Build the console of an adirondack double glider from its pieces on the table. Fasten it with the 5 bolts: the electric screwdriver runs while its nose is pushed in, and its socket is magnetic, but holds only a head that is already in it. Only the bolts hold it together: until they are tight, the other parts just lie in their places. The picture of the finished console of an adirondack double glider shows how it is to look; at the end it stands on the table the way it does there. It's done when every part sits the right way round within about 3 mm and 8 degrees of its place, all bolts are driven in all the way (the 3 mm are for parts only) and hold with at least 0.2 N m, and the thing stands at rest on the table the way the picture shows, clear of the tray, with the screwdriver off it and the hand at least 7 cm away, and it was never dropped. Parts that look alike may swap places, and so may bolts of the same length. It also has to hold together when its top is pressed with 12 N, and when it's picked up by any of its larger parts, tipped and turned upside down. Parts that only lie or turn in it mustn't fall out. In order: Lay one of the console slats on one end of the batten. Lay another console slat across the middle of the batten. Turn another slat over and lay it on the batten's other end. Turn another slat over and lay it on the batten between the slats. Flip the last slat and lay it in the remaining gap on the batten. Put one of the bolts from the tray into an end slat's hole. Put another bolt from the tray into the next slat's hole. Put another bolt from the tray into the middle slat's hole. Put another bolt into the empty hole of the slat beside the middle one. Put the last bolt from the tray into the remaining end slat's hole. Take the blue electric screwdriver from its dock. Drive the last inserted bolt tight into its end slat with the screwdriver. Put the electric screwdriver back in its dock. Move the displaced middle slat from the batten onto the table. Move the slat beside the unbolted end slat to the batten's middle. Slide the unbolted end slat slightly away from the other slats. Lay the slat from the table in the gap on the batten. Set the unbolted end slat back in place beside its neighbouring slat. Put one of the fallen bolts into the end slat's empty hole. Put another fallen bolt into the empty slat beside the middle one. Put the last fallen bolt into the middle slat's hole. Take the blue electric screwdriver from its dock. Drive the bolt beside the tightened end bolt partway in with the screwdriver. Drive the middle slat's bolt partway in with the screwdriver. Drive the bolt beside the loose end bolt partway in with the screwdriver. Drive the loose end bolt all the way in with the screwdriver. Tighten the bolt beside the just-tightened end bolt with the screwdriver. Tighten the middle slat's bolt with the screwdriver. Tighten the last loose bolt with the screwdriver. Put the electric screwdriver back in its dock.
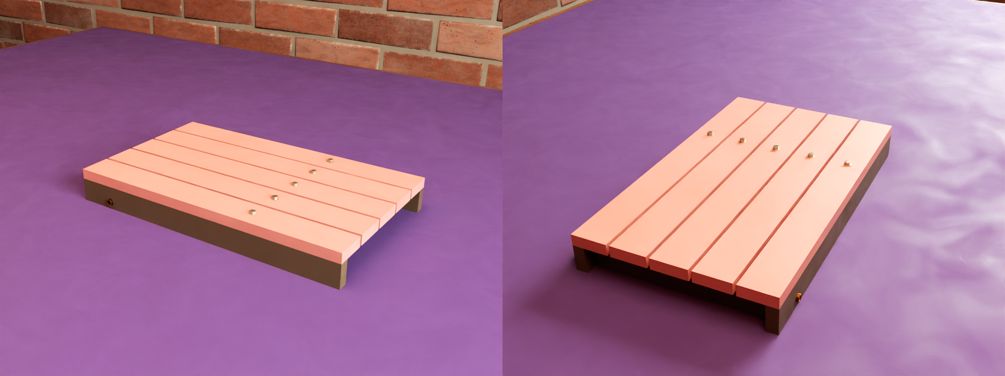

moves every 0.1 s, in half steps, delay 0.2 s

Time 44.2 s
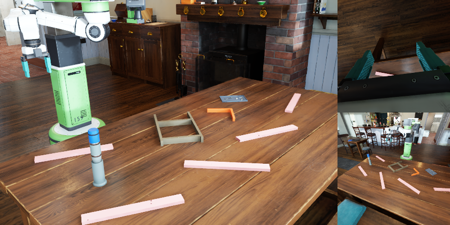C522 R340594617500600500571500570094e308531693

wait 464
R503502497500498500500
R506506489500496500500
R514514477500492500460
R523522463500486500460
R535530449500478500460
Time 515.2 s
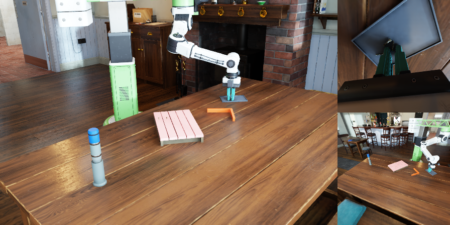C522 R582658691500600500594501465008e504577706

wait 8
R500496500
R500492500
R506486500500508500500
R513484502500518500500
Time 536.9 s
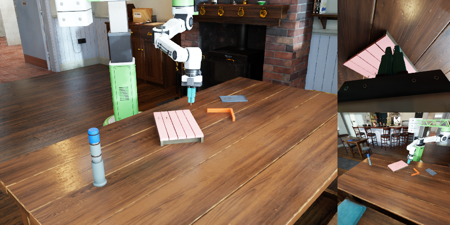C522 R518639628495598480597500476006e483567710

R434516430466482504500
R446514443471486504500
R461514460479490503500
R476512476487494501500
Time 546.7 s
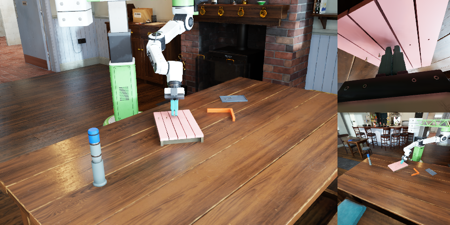C522 R499648609497586449600500493006e477576715

hold
hold
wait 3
R500498500499498501514
R500498500499498501507
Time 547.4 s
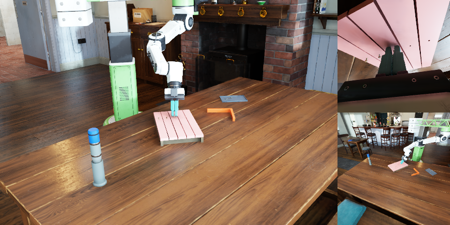C522 R499648609496586449600500493006e477576715

R500500500500500500500
R500500500
hold
hold
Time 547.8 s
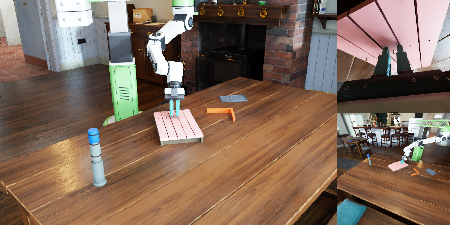C522 R499648609496586449600500493019e477576715

hold
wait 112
R500496500
R500488500
R501474501500504500505
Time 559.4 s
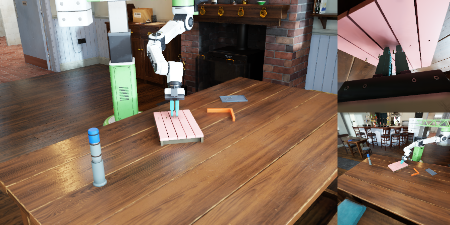C522 R499648609496586449600500493013e477576715

R505458506501508499500
R512440511506514497500
R518424516509524498500
R521414524511532498500
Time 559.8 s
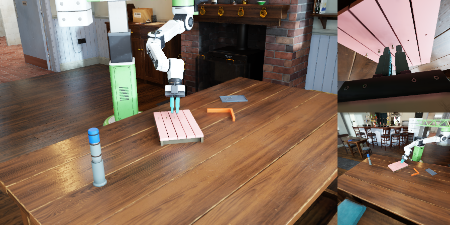C522 R499643609495586449600500491013e476572715

R521412529511536498500
R527412533513542496500
R533418537515548492500
R538422542516552491500
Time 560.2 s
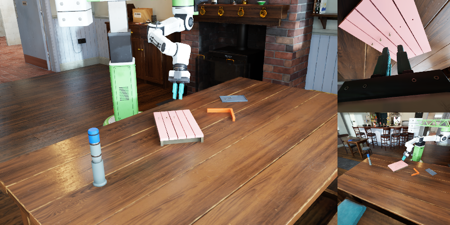C522 R503626614487589457595500470018e476559713

R540426545516556488500
R544430546515558487500
R546438548516560485500
R549446548515562484500
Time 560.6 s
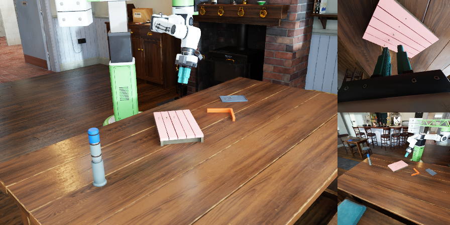C522 R511609622480594474577499437018e483548710

R551452548511562482500
R551458548508560482500e507494499
R549462548507560481500
R549468545505560479500
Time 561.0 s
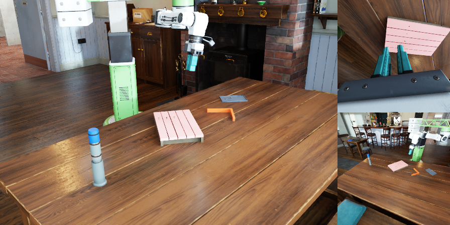C522 R521597632483598491542499409018e488542709

R549470542503560479500
R550474541501562480500
R550478541498562480500
R550484541494560481500
